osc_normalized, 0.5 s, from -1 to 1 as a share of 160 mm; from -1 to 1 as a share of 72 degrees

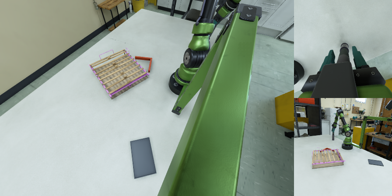R -9 -413 168, 28 -9 -96, -30 -95 0, 55. Camera 12 444 528, 23 -41 -88, -87 -49 0

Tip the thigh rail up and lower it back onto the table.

[-0.231, 0.076, 0.019, 0.000, 0.000, 0.000, -0.17]
